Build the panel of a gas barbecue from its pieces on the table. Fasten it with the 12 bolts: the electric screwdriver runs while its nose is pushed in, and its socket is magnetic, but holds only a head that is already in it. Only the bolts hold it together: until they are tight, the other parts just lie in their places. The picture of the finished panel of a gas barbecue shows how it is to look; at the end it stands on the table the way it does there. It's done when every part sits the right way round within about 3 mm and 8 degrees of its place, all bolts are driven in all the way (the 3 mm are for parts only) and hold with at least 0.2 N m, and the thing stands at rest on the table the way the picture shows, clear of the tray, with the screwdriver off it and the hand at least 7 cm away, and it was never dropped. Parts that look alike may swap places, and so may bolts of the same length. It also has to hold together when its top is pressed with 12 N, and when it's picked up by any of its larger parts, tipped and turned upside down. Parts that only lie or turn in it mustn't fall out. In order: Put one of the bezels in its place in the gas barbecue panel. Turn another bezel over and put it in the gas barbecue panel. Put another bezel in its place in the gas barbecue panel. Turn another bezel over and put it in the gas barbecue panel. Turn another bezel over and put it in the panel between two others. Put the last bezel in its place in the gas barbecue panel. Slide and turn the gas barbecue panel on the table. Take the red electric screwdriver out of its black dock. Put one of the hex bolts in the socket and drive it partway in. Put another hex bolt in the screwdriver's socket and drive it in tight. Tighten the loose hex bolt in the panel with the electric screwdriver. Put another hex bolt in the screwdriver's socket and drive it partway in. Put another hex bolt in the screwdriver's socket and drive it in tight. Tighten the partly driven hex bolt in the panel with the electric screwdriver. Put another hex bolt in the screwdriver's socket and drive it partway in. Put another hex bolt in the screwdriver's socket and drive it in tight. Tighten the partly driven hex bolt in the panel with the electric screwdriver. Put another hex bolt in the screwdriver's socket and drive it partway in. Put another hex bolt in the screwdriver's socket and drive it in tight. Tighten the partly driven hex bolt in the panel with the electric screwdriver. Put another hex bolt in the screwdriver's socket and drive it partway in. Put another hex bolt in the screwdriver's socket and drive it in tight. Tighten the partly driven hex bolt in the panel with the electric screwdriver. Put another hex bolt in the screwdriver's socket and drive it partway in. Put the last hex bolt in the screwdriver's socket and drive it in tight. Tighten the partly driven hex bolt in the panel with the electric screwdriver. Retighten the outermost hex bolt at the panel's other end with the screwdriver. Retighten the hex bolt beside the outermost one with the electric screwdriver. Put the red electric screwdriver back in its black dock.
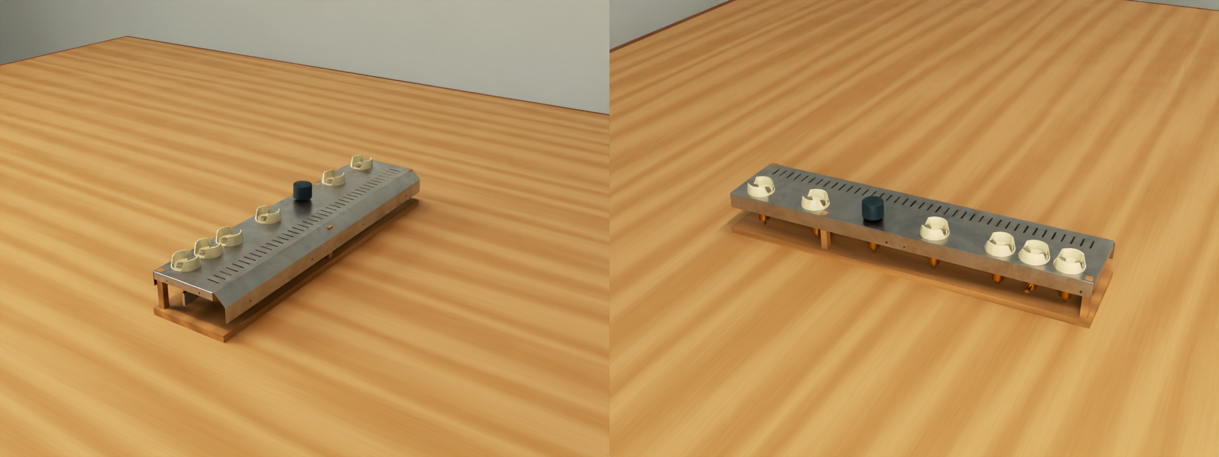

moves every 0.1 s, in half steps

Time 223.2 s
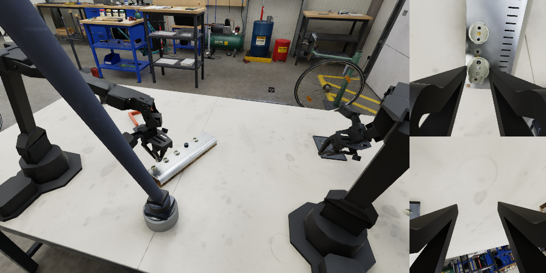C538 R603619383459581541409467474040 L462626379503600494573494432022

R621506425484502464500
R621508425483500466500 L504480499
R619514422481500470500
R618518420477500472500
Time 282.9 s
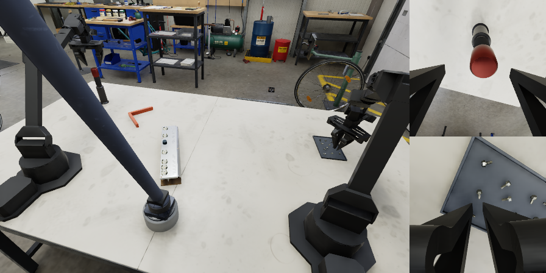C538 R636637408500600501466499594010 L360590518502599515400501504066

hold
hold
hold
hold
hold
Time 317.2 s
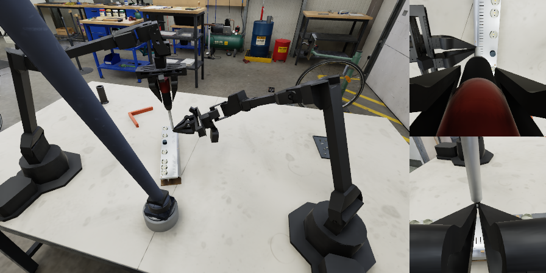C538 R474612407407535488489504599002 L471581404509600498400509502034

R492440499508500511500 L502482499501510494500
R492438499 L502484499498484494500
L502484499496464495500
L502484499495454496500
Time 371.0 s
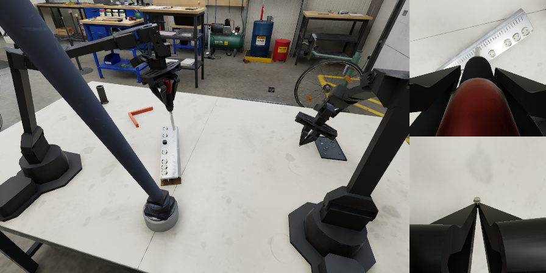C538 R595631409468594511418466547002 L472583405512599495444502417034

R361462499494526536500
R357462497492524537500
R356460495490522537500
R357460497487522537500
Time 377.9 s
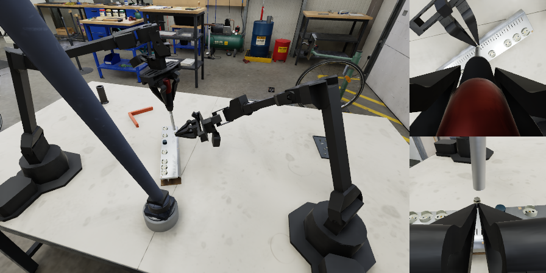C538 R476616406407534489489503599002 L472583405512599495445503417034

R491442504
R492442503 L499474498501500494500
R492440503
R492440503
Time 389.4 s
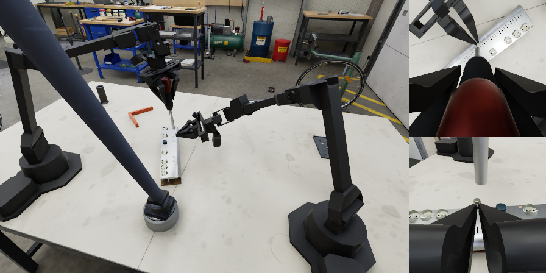C538 R477617406407535488489503599002 L472582405512599495439504421034

R543464506514500502500
R567464508522498499500
R589468510526496496500
R610476512535494490500
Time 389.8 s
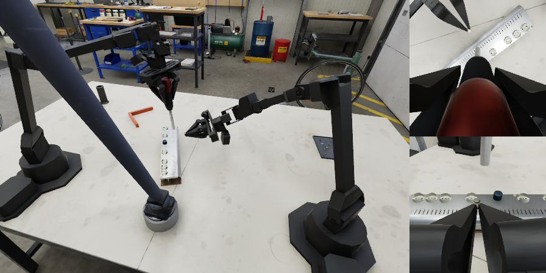C538 R487617407408539490487494599002 L472582405512599495439504421034

R623482510541494485500
R632486509546492482500
R635492506548490478500
R638498507549488475500
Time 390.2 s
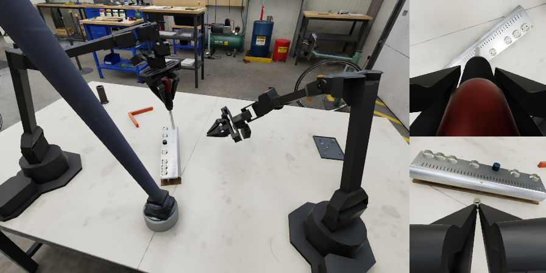C538 R505618407413549495481477595002 L472582405512599495439504421034

R637500505547486473500
R637500502546486472500
R637500502545484470500
R637502502542484470500
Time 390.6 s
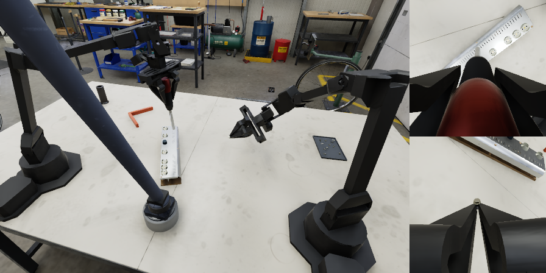C538 R529621408423564501466458584002 L472582405512599495439504421034

R638504504539482469500
R640506506537482469500
R640506506535480467500
R640504506532480465500
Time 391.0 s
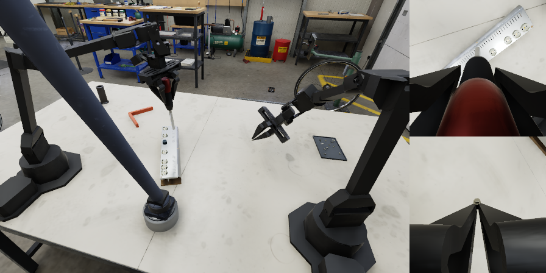C538 R551625408436576507450451571002 L472582405512599495439504421034

R638502504530478463500
R640500506528478463500
R641496512528476463500
R643498513523476464500
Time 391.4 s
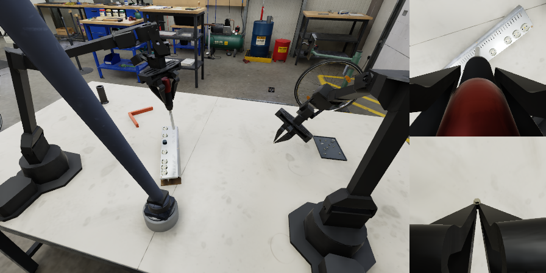C538 R573628408451587510432455558002 L472582405512599495439504421034

R644502515520476463500
R643506513515476462500
R640510510512476462500
R641512512509474461500
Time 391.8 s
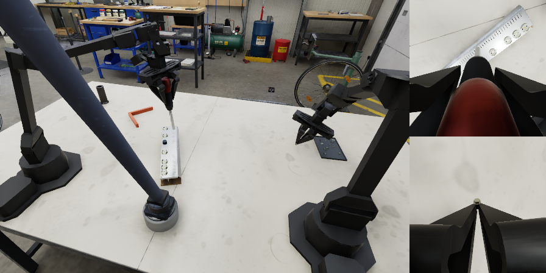C538 R595630408467594510417466544002 L472582405512599495439504421034

R644508512508474463500
R645508514505474462500
R643508513503476463500
R631510511501476467500
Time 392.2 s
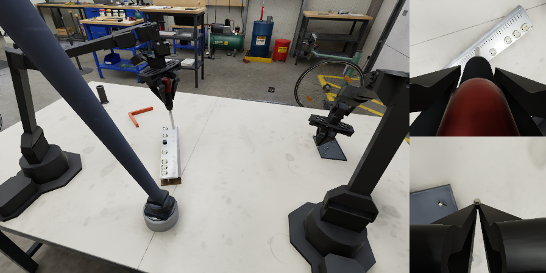C538 R617633409485599507406483531002 L472582405512599495439504421034

R617514512501480470500
R596518510500484476500
R573522509500488480500
R550524508
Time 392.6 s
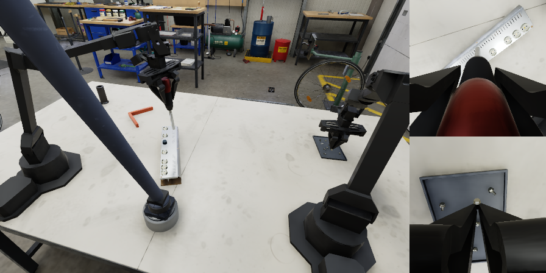C538 R630637409495600504403494523002 L472582405512599495439504421034

R531524509503494490500
R517522507504498495500
R508520501500498497500
R502516496
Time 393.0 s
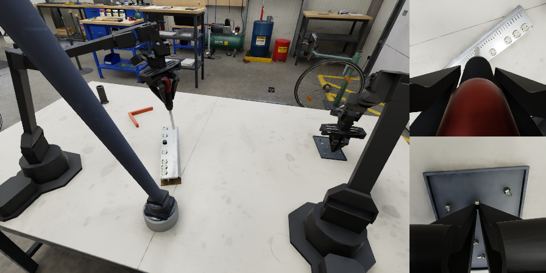C538 R633641409498600504402497521002 L472582405512599495439504421034

R501512494
R503506498
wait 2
R503500500
hold
R503500500502500499515
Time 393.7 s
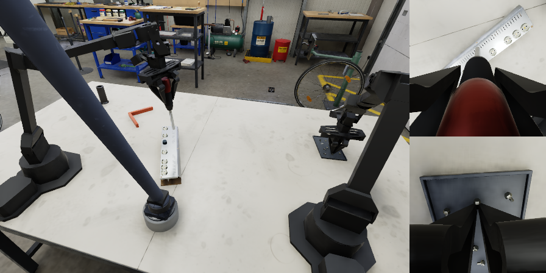C538 R633643408498600504402497520002 L472582405512599495439504421034

R503500500502500499508
hold
R500498500500500500500
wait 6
R502478506503500498500
R505456514508500497500
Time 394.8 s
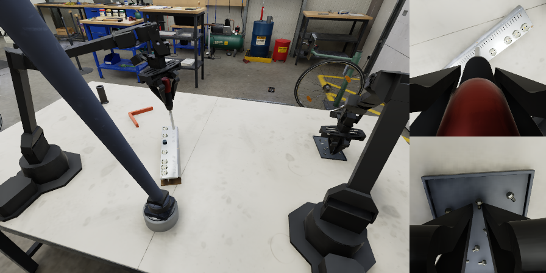C538 R633643408498600504402498521009 L472582405512599495439504421034

R504440516
R507430520
R506438518
R504454516509500496500
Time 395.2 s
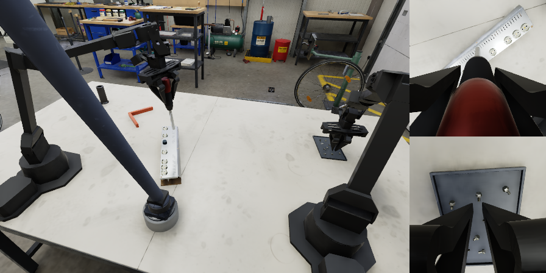C538 R633638409498600504402497520009 L472582405512599495439504421034

R503464515
hold
hold
hold
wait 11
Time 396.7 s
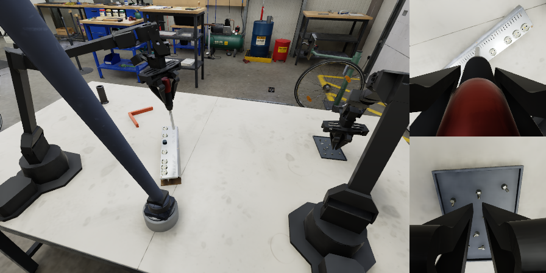C538 R633637409498600504402497520009 L472582405512599495439504421034

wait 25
R504470512
R504464512
R504458512
R505454514508502497500
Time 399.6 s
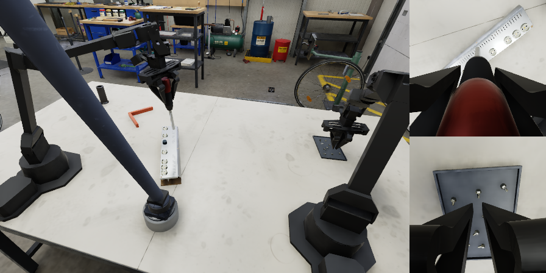C538 R633636409498600504402497520009 L472582405512599495439504421034

R505454514508506497500
R504464512508510497500
R502486506503512498500
R500506503502514499500
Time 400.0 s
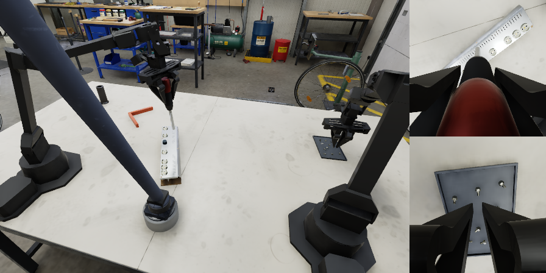C538 R633634409498600504403497526009 L472582405512599495439504421034

R498518501500514500500
R498526501500512500500
R498524501
R500518503
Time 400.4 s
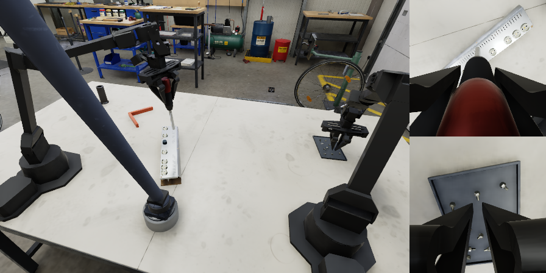C538 R633638409498600504405497532009 L472582405512599495439504421034

hold
hold
hold
hold
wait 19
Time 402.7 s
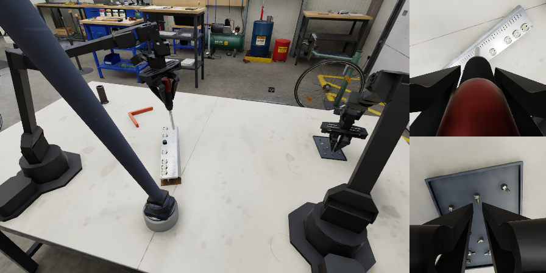C538 R633640409498600504405497532009 L472582405512599495439504421034

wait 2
R500500503500498500500
R500506503502492499500
R498512504502484499500
R498512504502482499500
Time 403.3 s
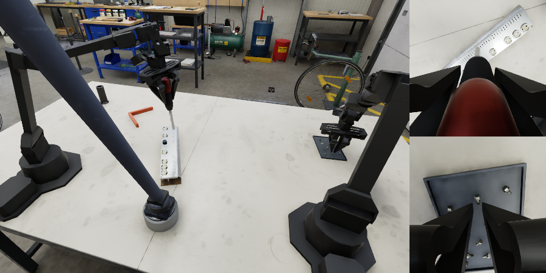C538 R633641409498600504404497527009 L472582405512599495439504421034

R497512502502484499500
R497510502502490499500
hold
R498502504
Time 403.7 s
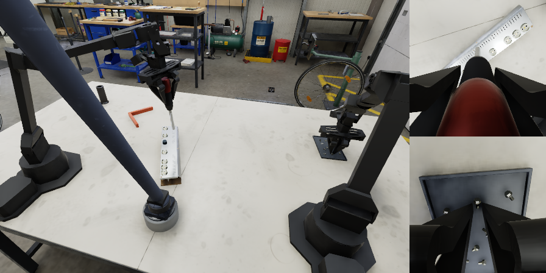C538 R633643409498600504403497522009 L472582405512599495439504421034

R498500504
hold
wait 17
R499496506
R502488506503500498500
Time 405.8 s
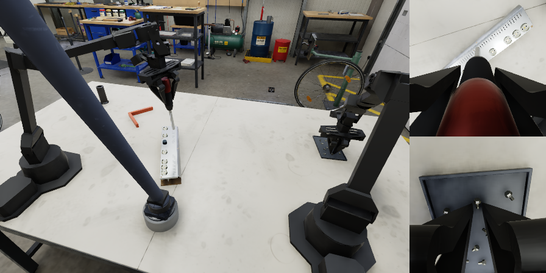C538 R633643409498600504403497522009 L472582405512599495439504421034

R503484508504500499491
R503482508
hold
hold
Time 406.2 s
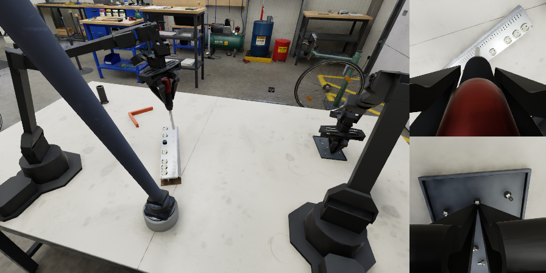C538 R633643409498600504403497522002 L472582405512599495439503421034

hold
R506482508505500496500
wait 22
R504478509 L499474498
R505470511508500497500 L500468500501498494500
R507462513 L502474499502492496500
R507454513 L503492498502488499500
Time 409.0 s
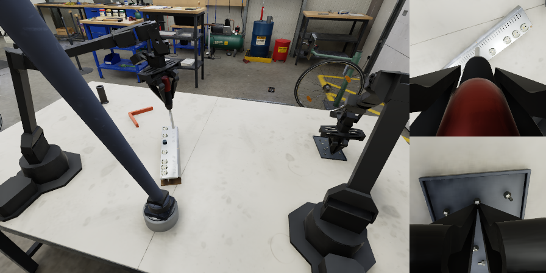C538 R633642408498600503403497522002 L471581405512599495440504420034

R501450512509502499500 L505506496502486499500
R489450508508504501500
R470450507509508506500
R447450506508510511500
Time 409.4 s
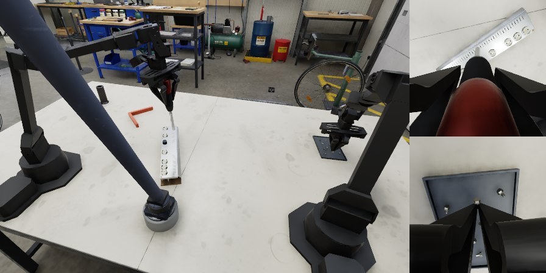C538 R632639408496600504403496523002 L472583405511599496445503417034

R422454504507514517500
R399458504508518521500
R382460504507522527500
R370462505508524531500
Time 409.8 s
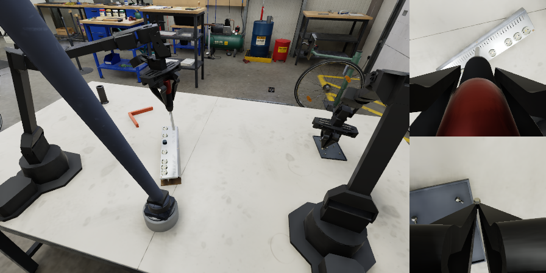C538 R618635409485599507407484533002 L472583405511599496445503417034

R363462505505526534500
R361462502503526535500
R360462497500526534500
R359462496498524536500
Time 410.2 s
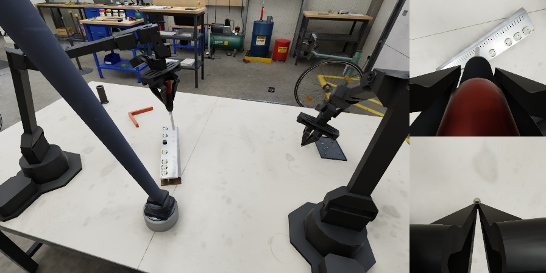C538 R596631409469594510418468547002 L472583405511599496445503417034

R360462497494524536500
R361462499492524537500
R360460500490524537500
R360460500487524537500
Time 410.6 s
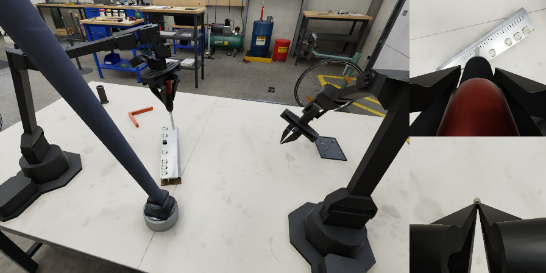C538 R575628408452587510433456560002 L472583405511599496445503417034

R360462500484522536500
R358470498480522537500
R360472497476520535500
R360474500472520537500
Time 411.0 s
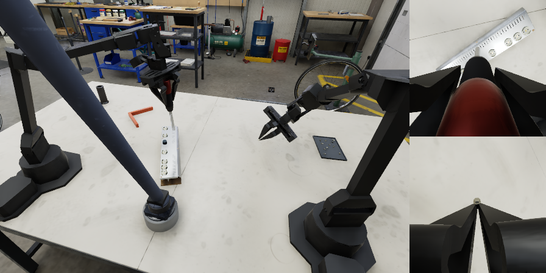C538 R555624408439579508448452571002 L472583405511599496445503417034

R361470506473520534500
R361466512473520534500
R361466512470518534500
R360466507467516533500
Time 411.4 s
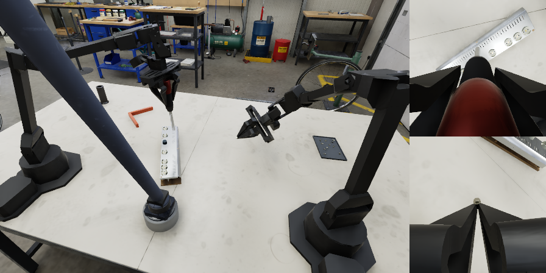C538 R531621408425566502467460585002 L472583405511599496445503417034

R362466503467516533500
R362464500465514533500
R364464499463512531500
R364462502461512531500
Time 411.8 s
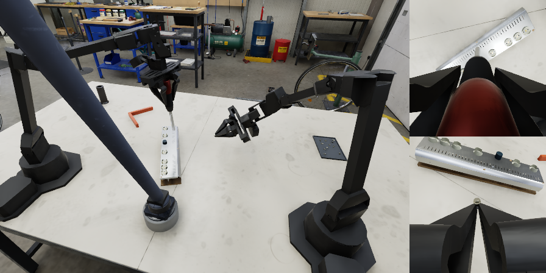C538 R513618407416554497479472594002 L472583405511599496445503417034

R366464503461510528500
R372466503464508526500
R381472502471506521500
R394478500476506518500
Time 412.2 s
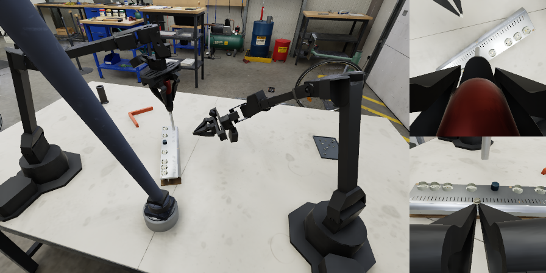C538 R492615407409541491487492599002 L472583405511599496445503417034

R410482498483504514500
R428488500
R447490501497502507500
R464490504
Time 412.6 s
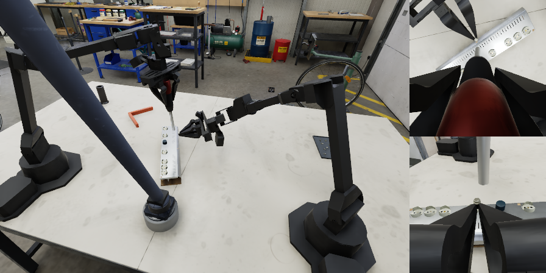C538 R478616406407534489489502599002 L472583405511599496445503417034

R475488506
hold
hold
hold
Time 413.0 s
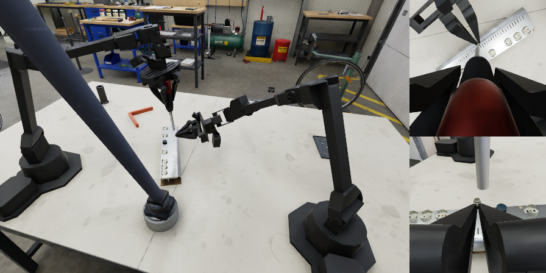C538 R476616406407534489489502599002 L472583405511599496445503417034

hold
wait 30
R492478506 L500482500
R490472507 L500476500501500494500
R489468508504500505500 L499474498503500493500
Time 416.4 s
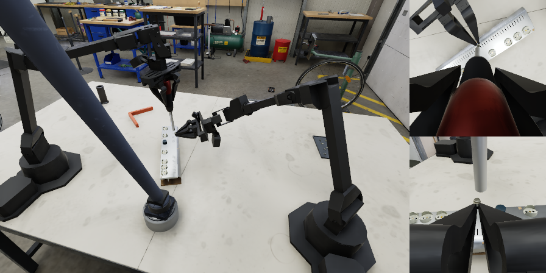C538 R476616406407534489490503599002 L472583405511599496445503417034

R487464509 L500472500
R487464507
R489468505
R491462504505498504500
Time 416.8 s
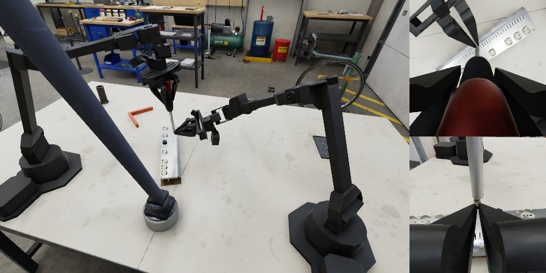C538 R475614407406534489490503599002 L472583405511599496445503417034

R491450504509498506500
R492448503 L499474498
R494448502 L499474498501500494500
L499474496503508493500
